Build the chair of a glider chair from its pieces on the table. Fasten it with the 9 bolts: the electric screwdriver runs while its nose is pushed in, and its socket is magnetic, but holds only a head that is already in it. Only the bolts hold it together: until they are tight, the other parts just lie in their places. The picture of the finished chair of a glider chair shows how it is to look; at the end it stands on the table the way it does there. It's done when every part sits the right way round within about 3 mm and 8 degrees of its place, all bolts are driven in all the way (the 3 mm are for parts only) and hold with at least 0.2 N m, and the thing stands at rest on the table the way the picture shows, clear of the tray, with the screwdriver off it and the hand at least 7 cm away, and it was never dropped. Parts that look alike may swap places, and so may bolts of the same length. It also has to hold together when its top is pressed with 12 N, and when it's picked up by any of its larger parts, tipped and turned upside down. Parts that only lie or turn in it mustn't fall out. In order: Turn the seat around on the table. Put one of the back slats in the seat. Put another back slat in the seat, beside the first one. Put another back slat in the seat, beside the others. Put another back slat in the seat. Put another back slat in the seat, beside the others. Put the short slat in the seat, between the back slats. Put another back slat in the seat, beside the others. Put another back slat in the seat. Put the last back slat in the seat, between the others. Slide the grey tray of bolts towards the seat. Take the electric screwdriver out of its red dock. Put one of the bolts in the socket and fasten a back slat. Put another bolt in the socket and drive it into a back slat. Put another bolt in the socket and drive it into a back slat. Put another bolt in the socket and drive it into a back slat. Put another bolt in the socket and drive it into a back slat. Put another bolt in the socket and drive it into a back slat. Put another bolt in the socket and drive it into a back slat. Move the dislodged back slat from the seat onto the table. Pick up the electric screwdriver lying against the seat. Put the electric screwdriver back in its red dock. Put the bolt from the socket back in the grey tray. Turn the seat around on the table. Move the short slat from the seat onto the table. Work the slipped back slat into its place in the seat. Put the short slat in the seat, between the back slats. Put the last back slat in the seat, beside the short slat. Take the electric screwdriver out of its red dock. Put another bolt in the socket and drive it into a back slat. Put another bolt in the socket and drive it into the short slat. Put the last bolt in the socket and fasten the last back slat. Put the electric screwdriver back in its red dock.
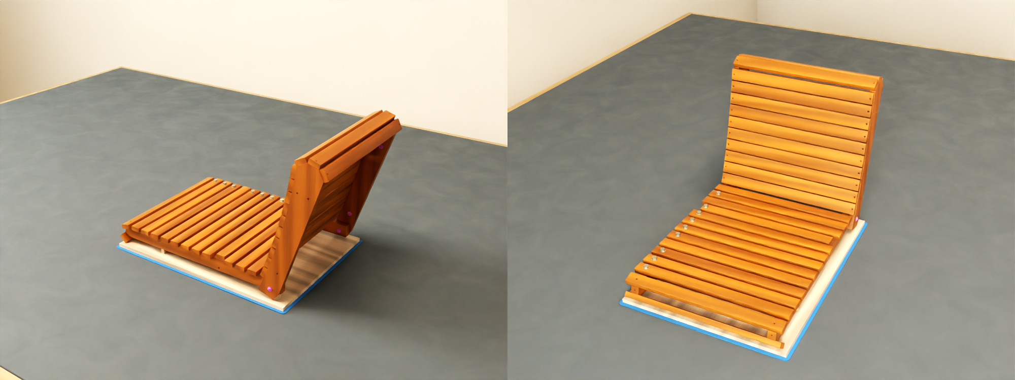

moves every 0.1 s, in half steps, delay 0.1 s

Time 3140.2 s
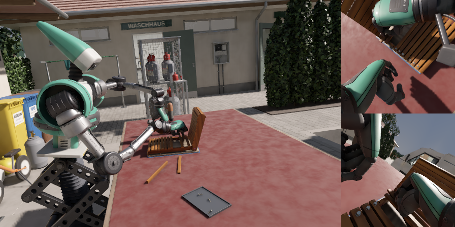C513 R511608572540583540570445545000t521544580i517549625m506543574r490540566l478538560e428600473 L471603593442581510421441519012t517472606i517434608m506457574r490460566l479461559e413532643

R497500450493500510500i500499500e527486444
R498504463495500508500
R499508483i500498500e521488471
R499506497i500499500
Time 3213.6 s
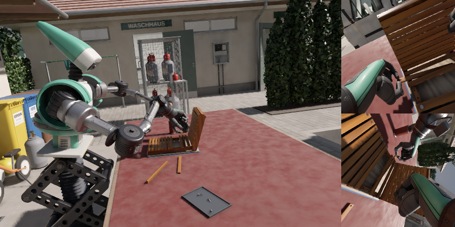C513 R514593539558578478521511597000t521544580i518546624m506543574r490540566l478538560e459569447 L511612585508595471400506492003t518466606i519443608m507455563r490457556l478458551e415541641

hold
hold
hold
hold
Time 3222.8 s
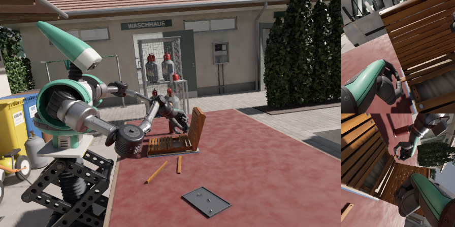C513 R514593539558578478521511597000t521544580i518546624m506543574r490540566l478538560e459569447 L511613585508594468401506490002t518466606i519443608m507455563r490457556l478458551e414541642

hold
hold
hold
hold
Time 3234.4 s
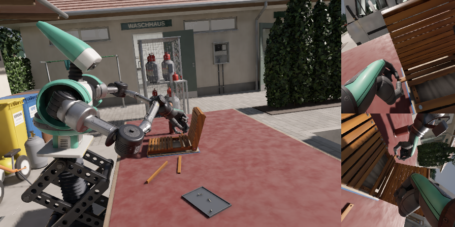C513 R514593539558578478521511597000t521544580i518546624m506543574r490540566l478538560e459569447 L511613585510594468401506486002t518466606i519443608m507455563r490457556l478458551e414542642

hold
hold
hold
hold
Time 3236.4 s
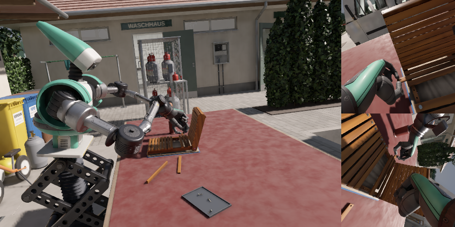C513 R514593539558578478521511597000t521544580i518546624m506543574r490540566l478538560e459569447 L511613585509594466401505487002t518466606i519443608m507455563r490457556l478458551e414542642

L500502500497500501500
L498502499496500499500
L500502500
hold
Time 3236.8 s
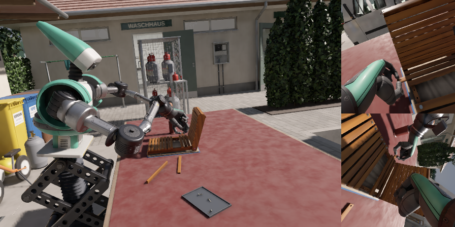C513 R514593539558578478521511597000t521544580i518546624m506543574r490540566l478538560e459569447 L511613585509593464401505488002t518466606i519443608m507455563r490457556l478458551e414542642

hold
hold
hold
hold
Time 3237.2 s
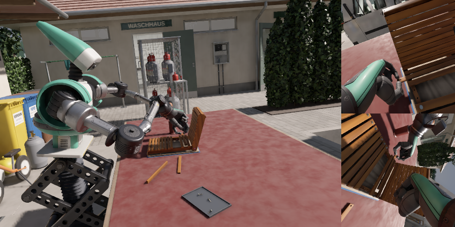C513 R514593539558578478521511597000t521544580i518546624m506543574r490540566l478538560e459569447 L511614585509593464401505488002t518466606i519443608m507455563r490457556l478458551e414542642

hold
hold
hold
hold
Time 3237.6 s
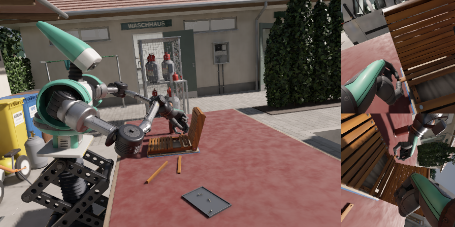C513 R514593539558578478521511597000t521544580i518546624m506543574r490540566l478538560e459569447 L511614585509593464401505488002t518466606i519443608m507455563r490457556l478458551e414542642

hold
hold
hold
hold
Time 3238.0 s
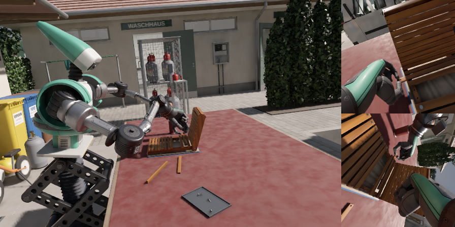C513 R514593539558578478521511597000t521544580i518546624m506543574r490540566l478538560e459569447 L511614585509593464401505488002t518466606i519443608m507455563r490457556l478458551e414542642

hold
hold
hold
hold
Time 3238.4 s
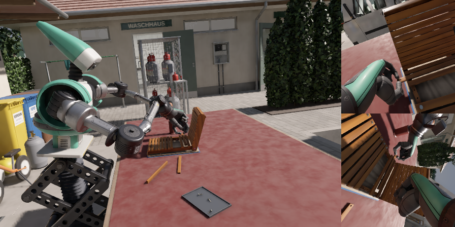C513 R514593539558578478521511597000t521544580i518546624m506543574r490540566l478538560e459569447 L511614585509593464401505488002t518466606i519443608m507455563r490457556l478458551e414542642

hold
hold
hold
hold
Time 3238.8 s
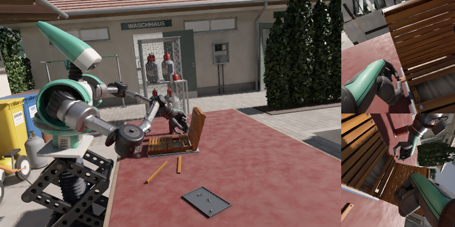C513 R514593539558578478521511597000t521544580i518546624m506543574r490540566l478538560e459569447 L511614585509593464401505488002t518466606i519443608m507455563r490457556l478458551e414542642

hold
hold
hold
hold
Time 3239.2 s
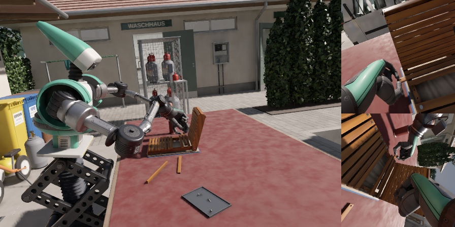C513 R514593539558578478521511597000t521544580i518546624m506543574r490540566l478538560e459569447 L511614585509593464401505488002t518466606i519443608m507455563r490457556l478458551e414542642

hold
hold
hold
hold
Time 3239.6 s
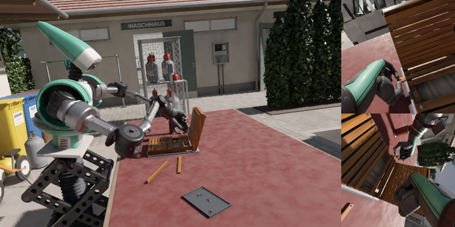C513 R514593539558578478521511597000t521544580i518546624m506543574r490540566l478538560e459569447 L511614585509593464401505488002t518466606i519443608m507455563r490457556l478458551e414542642

hold
hold
hold
hold
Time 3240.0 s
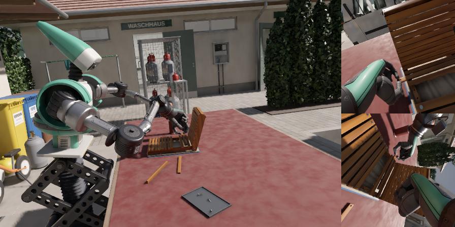C513 R514593539558578478521511597000t521544580i518546624m506543574r490540566l478538560e459569447 L511614585509593464401505488002t518466606i519443608m507455563r490457556l478458551e414542642

hold
hold
hold
hold
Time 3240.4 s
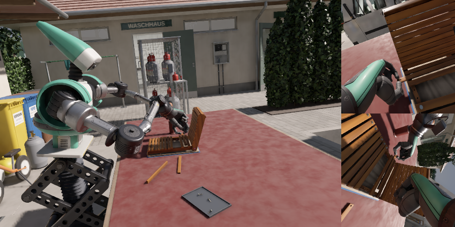C513 R514593539558578478521511597000t521544580i518546624m506543574r490540566l478538560e459569447 L511614585509593464401505488002t518466606i519443608m507455563r490457556l478458551e414542642

hold
hold
hold
hold
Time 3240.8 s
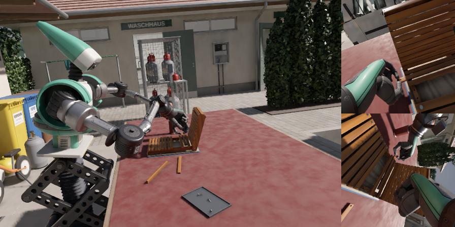C513 R514593539558578478521511597000t521544580i518546624m506543574r490540566l478538560e459569447 L511614585509593464401505488002t518466606i519443608m507455563r490457556l478458551e414542642

hold
hold
hold
hold
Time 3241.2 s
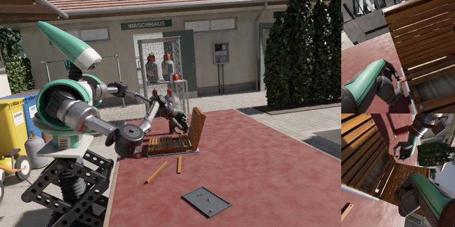C513 R514593539558578478521511597000t521544580i518546624m506543574r490540566l478538560e459569447 L511614585509593464401505488002t518466606i519443608m507455563r490457556l478458551e414542642

hold
hold
hold
hold
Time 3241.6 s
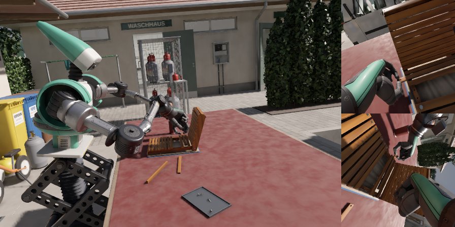C513 R514593539558578478521511597000t521544580i518546624m506543574r490540566l478538560e459569447 L511614585509593464401505488002t518466606i519443608m507455563r490457556l478458551e414542642

hold
hold
hold
hold
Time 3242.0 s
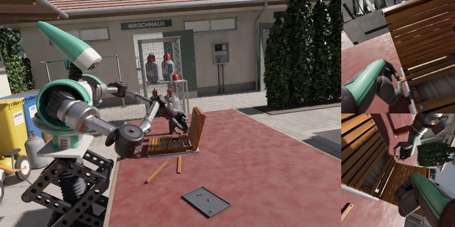C513 R514593539558578478521511597000t521544580i518546624m506543574r490540566l478538560e459569447 L511614585509593464401505488002t518466606i519443608m507455563r490457556l478458551e414542642

hold
hold
hold
hold
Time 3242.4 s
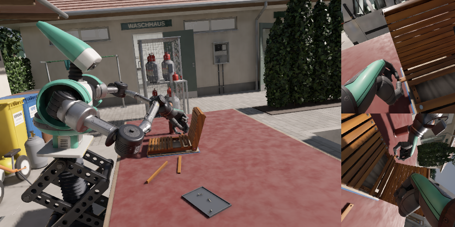C513 R514593539558578478521511597000t521544580i518546624m506543574r490540566l478538560e459569447 L511614585509593464401505488002t518466606i519443608m507455563r490457556l478458551e414542642

hold
hold
hold
hold
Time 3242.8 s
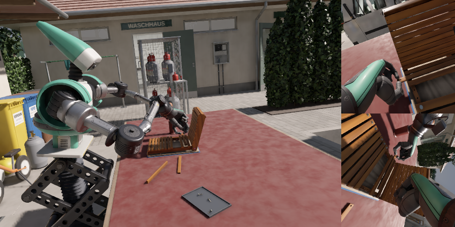C513 R514593539558578478521511597000t521544580i518546624m506543574r490540566l478538560e459569447 L511614585509593464401505488002t518466606i519443608m507455563r490457556l478458551e414542642

hold
hold
hold
hold
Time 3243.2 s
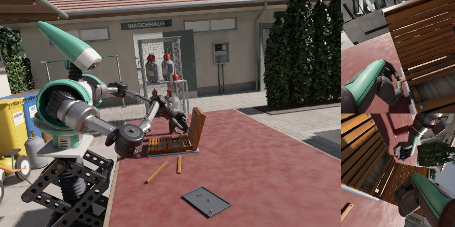C513 R514593539558578478521511597000t521544580i518546624m506543574r490540566l478538560e459569447 L511614585509593464401505488002t518466606i519443608m507455563r490457556l478458551e414542642

hold
hold
hold
hold
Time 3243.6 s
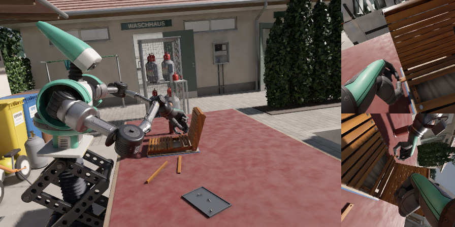C513 R514593539558578478521511597000t521544580i518546624m506543574r490540566l478538560e459569447 L511614585509593464401505488002t518466606i519443608m507455563r490457556l478458551e414542642

hold
hold
hold
hold
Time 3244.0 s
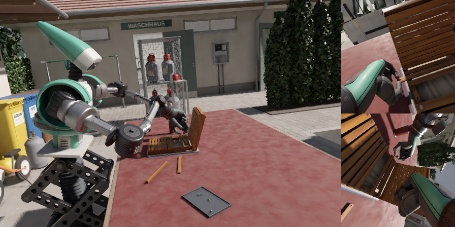C513 R514593539558578478521511597000t521544580i518546624m506543574r490540566l478538560e459569447 L511614585509593464401505488002t518466606i519443608m507455563r490457556l478458551e414542642

hold
L498502499
L498502499498500499500
L499502497
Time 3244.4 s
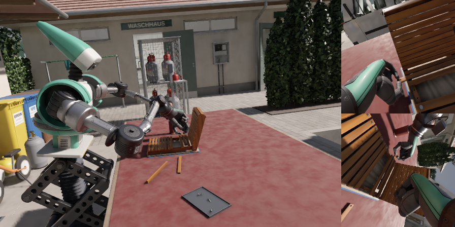C513 R514593539558578478521511597000t521544580i518546624m506543574r490540566l478538560e459569447 L511614585509593464401505488002t518466606i519443608m507455563r490457556l478458551e414542642

L501500496
L500500493
L501500491499502502500
L501500491
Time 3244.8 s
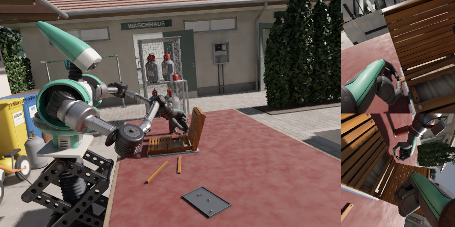C513 R514593539558578478521511597000t521544580i518546624m506543574r490540566l478538560e459569447 L511614585510593463401506488002t518466606i519443608m507455563r490457556l478458551e414543642

L500498493
L500498493
L500500493498500499500
L500500493
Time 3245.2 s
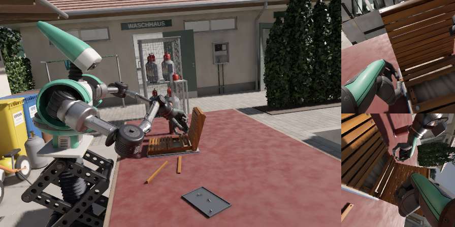C513 R514593539558578478521511597000t521544580i518546624m506543574r490540566l478538560e459569447 L511614583509592463401505489002t518466606i519443608m507455563r490457556l478458551e415543641

hold
hold
hold
hold
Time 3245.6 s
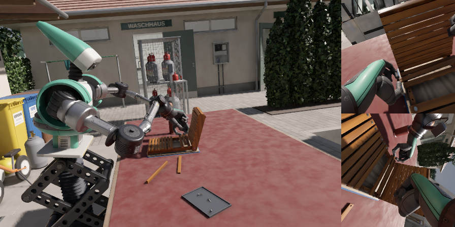C513 R514593539558578478521511597000t521544580i518546624m506543574r490540566l478538560e459569447 L511614582509592462401505489002t518466606i519443608m507455563r490457556l478458551e415543641

hold
hold
hold
hold
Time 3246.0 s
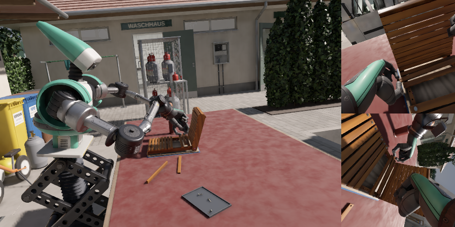C513 R514593539558578478521511597000t521544580i518546624m506543574r490540566l478538560e459569447 L511614582509592462401505489002t518466606i519443608m507455563r490457556l478458551e415543641

hold
hold
hold
hold
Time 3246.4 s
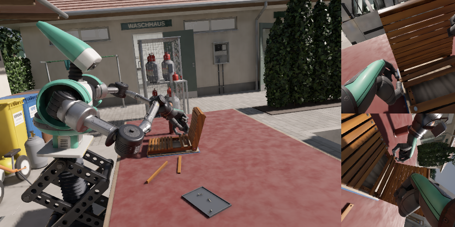C513 R514593539558578478521511597000t521544580i518546624m506543574r490540566l478538560e459569447 L511614582509592462401505489002t518466606i519443608m507455563r490457556l478458551e415543641

hold
hold
hold
hold
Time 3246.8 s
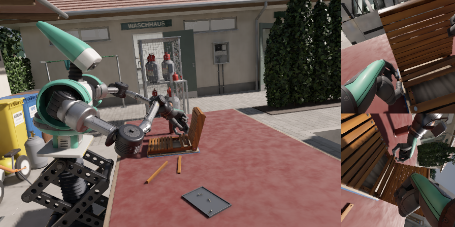C513 R514593539558578478521511597000t521544580i518546624m506543574r490540566l478538560e459569447 L511614582509592462401505489002t518466606i519443608m507455563r490457556l478458551e415543641

hold
hold
hold
hold
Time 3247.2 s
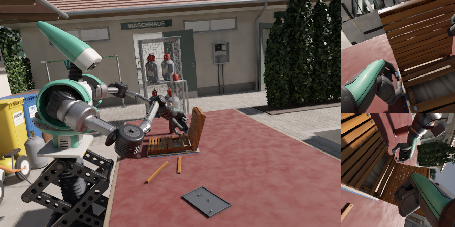C513 R514593539558578478521511597000t521544580i518546624m506543574r490540566l478538560e459569447 L511614582509592462401505489002t518466606i519443608m507455563r490457556l478458551e415543641

hold
hold
hold
hold
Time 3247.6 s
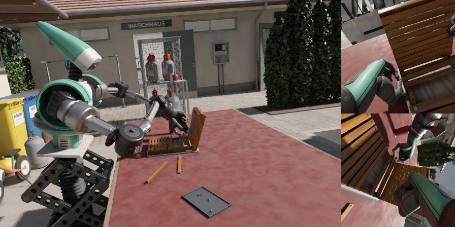C513 R514593539558578478521511597000t521544580i518546624m506543574r490540566l478538560e459569447 L511614582509592462401505489002t518466606i519443608m507455563r490457556l478458551e415543641

hold
hold
hold
hold
